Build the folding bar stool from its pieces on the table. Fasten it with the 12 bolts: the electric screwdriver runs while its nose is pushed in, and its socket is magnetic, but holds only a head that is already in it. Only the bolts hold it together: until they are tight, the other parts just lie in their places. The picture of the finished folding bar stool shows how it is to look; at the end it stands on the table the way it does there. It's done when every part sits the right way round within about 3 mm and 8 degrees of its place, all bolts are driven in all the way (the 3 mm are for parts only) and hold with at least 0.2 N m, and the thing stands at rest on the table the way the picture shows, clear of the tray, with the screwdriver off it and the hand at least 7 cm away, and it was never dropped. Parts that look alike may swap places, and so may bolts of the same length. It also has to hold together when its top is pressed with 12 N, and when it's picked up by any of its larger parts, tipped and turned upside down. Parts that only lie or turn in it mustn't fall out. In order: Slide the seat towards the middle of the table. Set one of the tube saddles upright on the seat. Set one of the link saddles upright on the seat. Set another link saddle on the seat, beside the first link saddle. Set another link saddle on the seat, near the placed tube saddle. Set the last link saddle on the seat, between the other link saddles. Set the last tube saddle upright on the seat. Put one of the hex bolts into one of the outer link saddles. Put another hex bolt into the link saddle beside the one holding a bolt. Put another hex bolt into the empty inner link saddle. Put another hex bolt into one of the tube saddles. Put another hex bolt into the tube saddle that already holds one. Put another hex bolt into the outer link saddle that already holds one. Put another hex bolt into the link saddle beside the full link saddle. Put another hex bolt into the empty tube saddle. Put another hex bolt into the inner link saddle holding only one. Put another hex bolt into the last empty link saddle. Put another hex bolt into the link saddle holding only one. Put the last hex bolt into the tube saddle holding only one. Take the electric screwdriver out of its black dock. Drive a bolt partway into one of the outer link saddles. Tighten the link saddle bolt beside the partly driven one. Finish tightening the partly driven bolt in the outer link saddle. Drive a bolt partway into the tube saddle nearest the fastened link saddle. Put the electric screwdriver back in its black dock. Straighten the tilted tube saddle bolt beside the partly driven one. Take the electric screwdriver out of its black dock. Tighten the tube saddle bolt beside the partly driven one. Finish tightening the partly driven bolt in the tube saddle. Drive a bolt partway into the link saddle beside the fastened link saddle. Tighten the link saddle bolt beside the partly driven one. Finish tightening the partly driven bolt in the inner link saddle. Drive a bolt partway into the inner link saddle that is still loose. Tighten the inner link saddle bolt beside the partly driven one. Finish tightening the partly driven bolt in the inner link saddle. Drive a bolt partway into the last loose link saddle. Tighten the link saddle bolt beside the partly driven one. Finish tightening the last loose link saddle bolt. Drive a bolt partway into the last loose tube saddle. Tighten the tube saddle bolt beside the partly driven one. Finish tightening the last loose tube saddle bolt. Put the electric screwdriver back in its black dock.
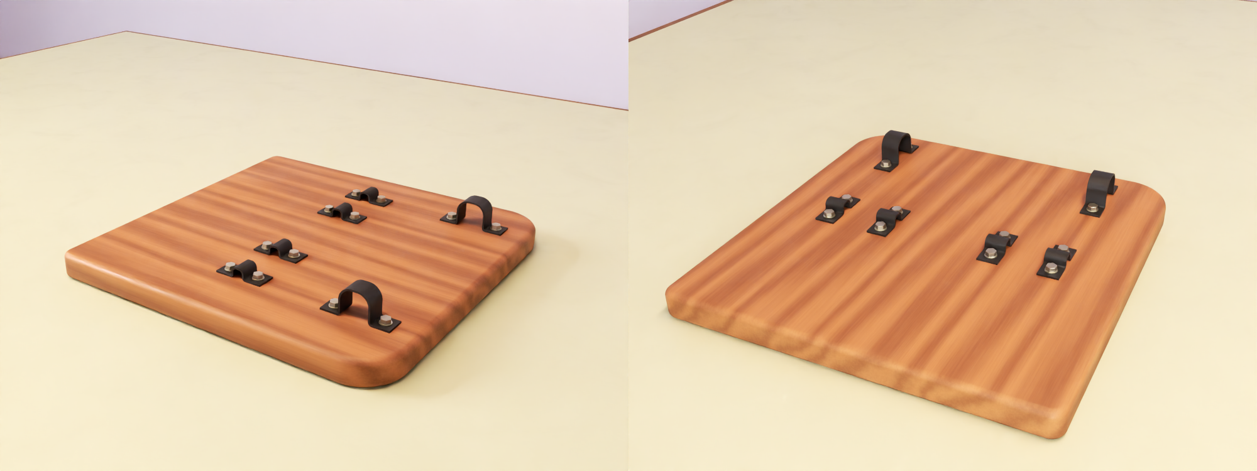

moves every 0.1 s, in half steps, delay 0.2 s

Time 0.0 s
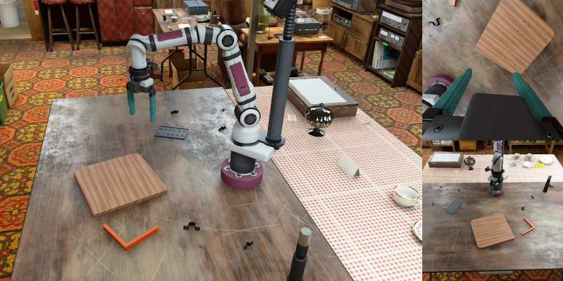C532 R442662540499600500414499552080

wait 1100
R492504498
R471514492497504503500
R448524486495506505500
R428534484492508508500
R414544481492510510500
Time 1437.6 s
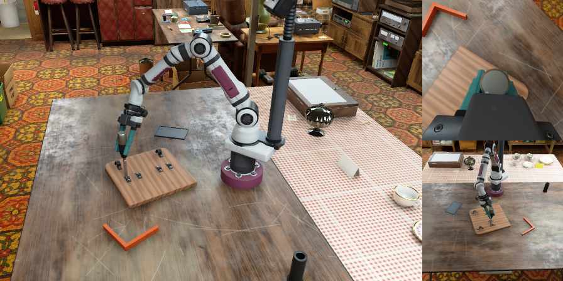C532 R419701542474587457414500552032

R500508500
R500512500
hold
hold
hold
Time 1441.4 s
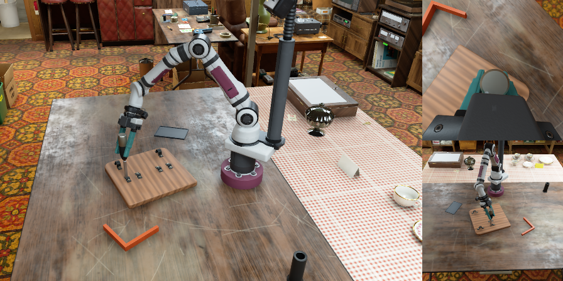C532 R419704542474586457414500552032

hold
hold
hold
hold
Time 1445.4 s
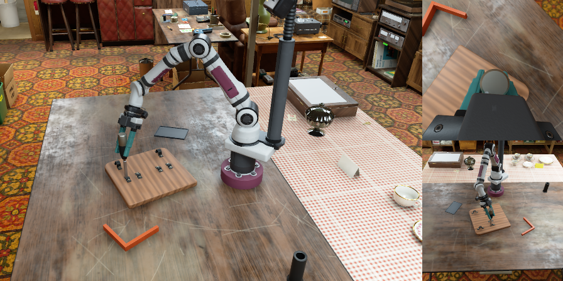C532 R419703542474586457414500552032

R514468472
R513484476
R507494487
hold
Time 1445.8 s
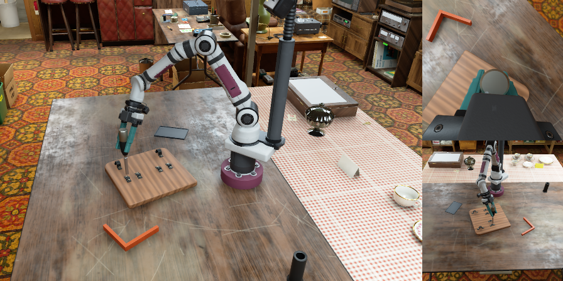C532 R422696538474586457415500552032

hold
hold
hold
hold
hold
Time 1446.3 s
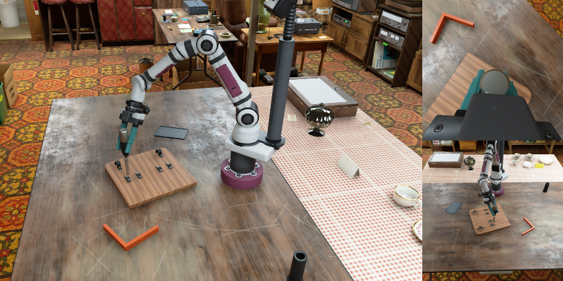C532 R422695536474586457415500552032

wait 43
R500500500
R502508500
R502516502
R500518502
R500518502
R502514500
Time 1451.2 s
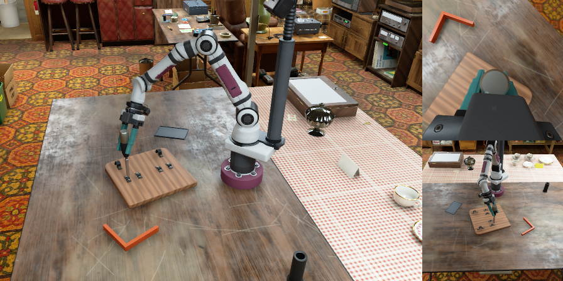C532 R423697536474586457414500552032

R502510500
R502506500
hold
hold
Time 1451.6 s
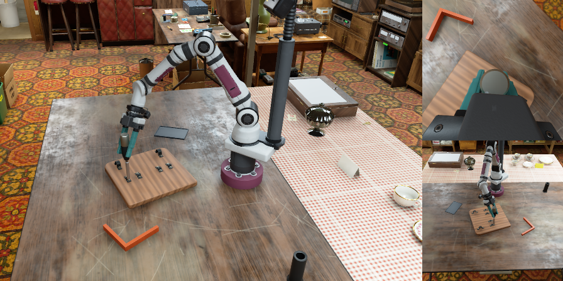C532 R423700536474586457414500552032

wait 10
R500502500
R500506500
R500508500
R500508500
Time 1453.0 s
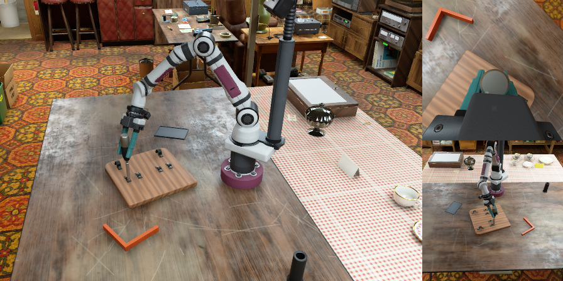C532 R423701536474586457414500552032

R500508500
R500508500
hold
R500506500
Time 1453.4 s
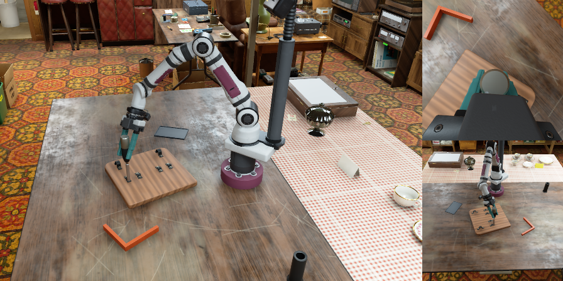C532 R423702536474586457414500552032

hold
hold
R500506500
hold
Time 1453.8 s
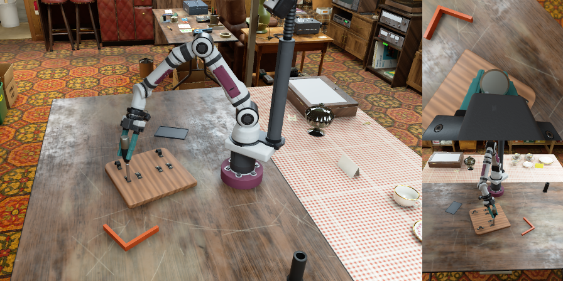C532 R423703537474586457414500552032

hold
R500506500
hold
hold
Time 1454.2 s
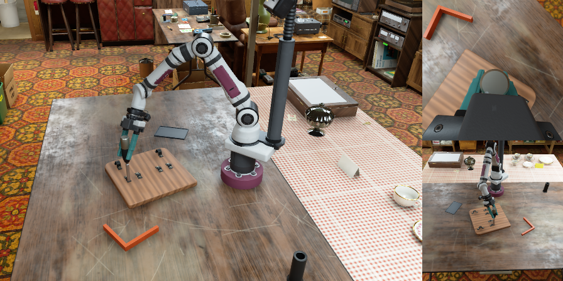C532 R423703537474586457414500552032

R500506500
hold
R500506500
hold
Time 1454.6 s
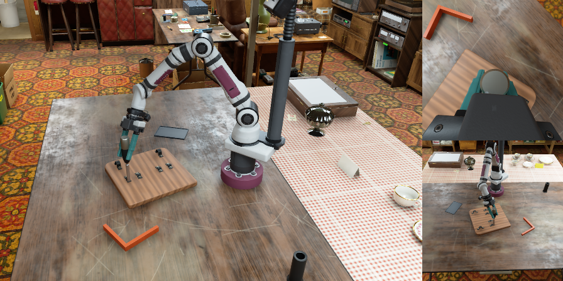C532 R423703536474586456414500551032

R500506500
R500508500
hold
hold
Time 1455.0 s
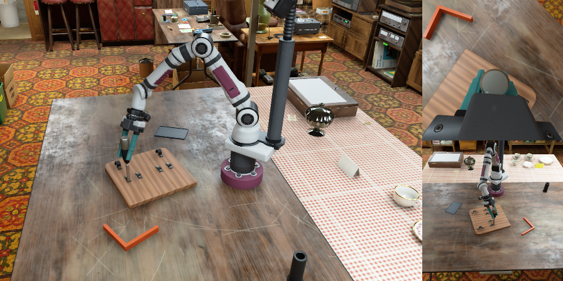C532 R423704537474586456414500552032

hold
hold
hold
hold
hold
R500508500
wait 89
R500506498
R500498498
R500486500
R493472505500500502500
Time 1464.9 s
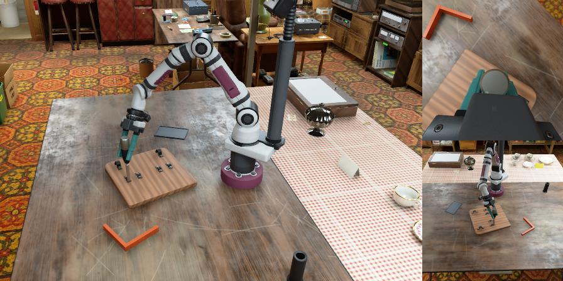C532 R423704537474586457415500552032

R481456514499500504500
R462452533501500506500
R446456552501500506500
R449472565
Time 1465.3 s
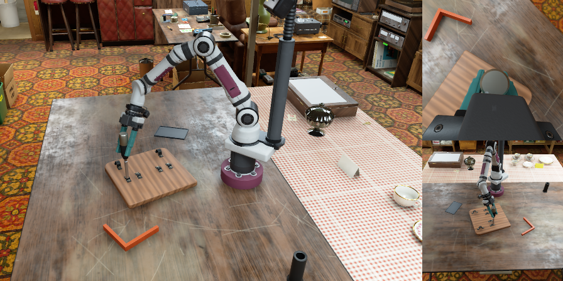C532 R421698538473586457414499552032

R460490569500500500500
R477508558501502496500
R491518543501502494500
R497516522
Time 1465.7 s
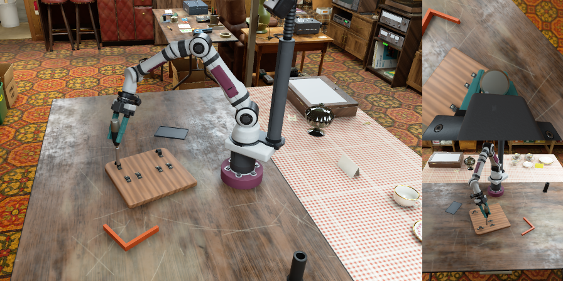C532 R411692550472585456414498551032

hold
hold
hold
hold
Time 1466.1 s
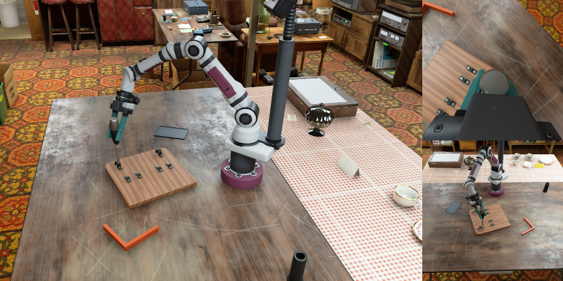C532 R410695556474586457415500552032

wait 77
R502502500
R502510500
R502516500
R502518500
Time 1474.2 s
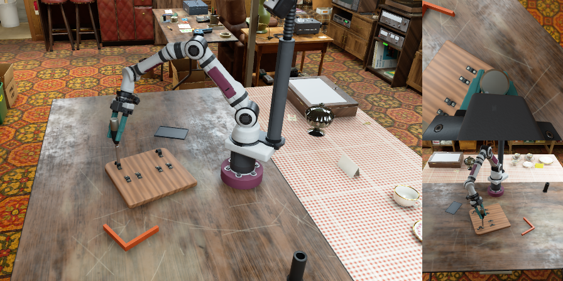C532 R410695556474586457415500552032

R502516500
R502512500
R502506500
R500502500
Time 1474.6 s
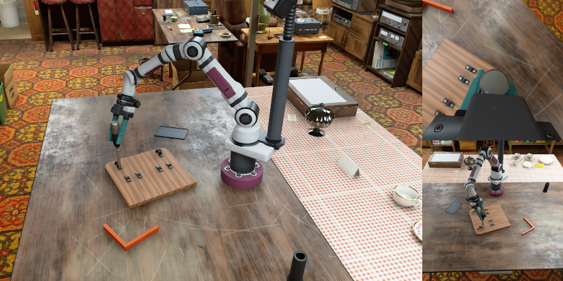C532 R410699556474586457415500552032

hold
hold
hold
hold
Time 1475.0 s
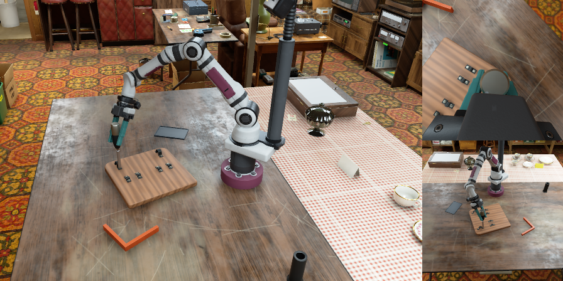C532 R410700556474586457415500552032

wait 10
R502500502
R501500504
R500498502
hold
hold
hold
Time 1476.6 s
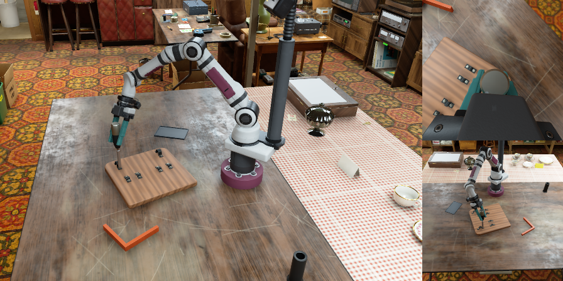C532 R410700556474586457415500552032

hold
hold
hold
R500498502
R497498503
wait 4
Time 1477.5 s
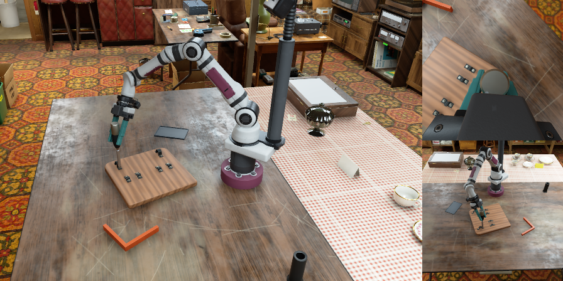C532 R410700557474586457415500552032

hold
hold
hold
R500500498
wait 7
R500500500
R500504498
R500506498
R500504500
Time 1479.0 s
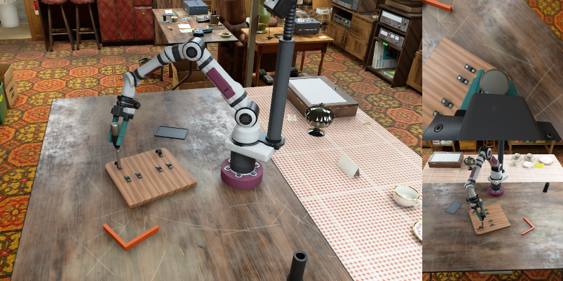C532 R410700556474586457415500552032

hold
hold
hold
hold
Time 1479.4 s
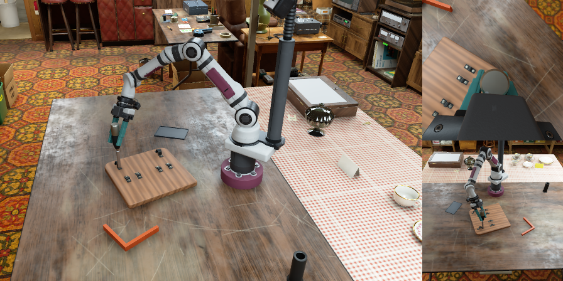C532 R410701556474586457415500552032

hold
hold
hold
hold
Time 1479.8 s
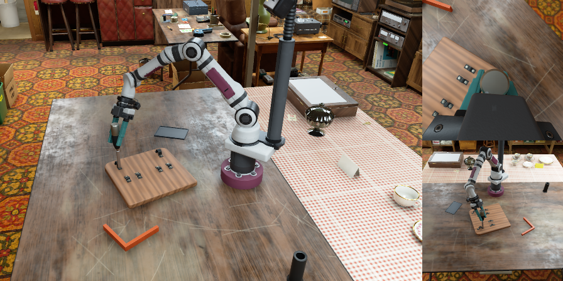C532 R410701556474586457415500552032

hold
hold
hold
hold
hold
R500502502
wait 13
R502506500
R502510500
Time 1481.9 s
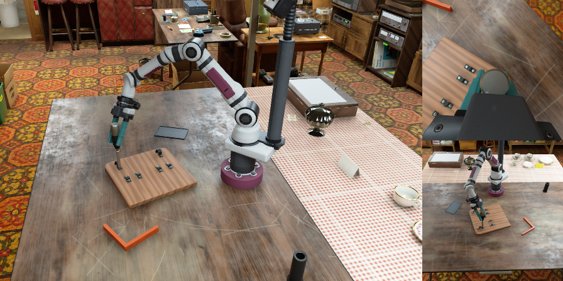C532 R410701556474586457415500552032

R502510500
hold
hold
R500504500
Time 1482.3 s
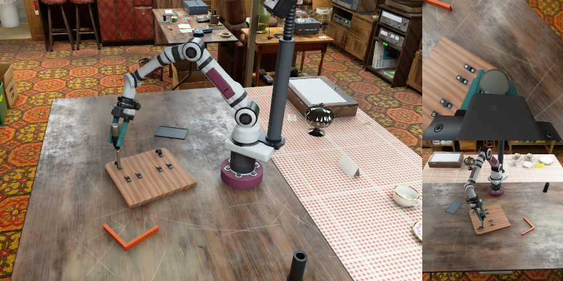C532 R410702556473586457415500552031

hold
hold
hold
hold
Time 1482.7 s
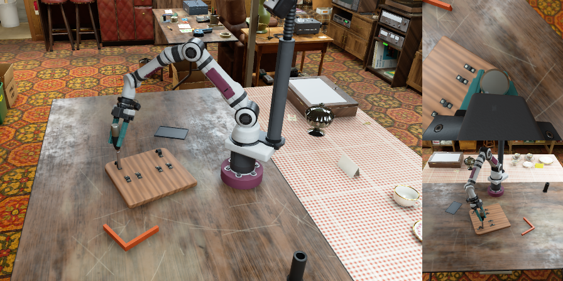C532 R410702556474586457415500552032

hold
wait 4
R500506500
R500510500
R500510500
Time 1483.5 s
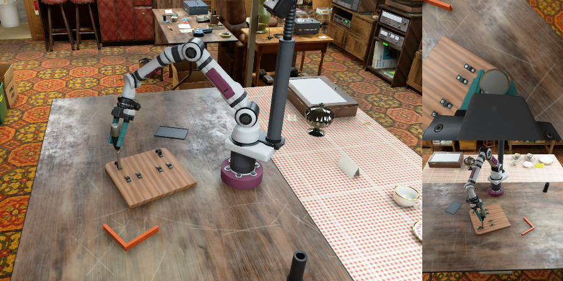C532 R410702556474586457415500552032

hold
hold
hold
hold
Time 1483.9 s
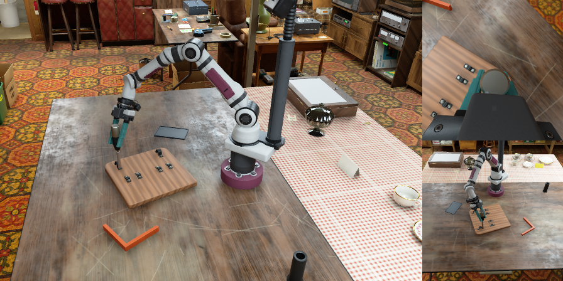C532 R410703556474586457415500552032

hold
hold
hold
hold
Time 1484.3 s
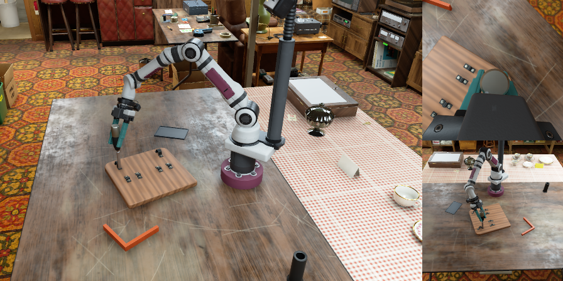C532 R410703556474586457415500552032

hold
hold
hold
hold
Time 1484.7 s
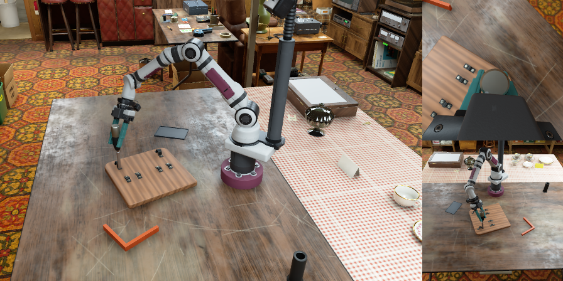C532 R410703556474586457415500552032

hold
hold
hold
hold
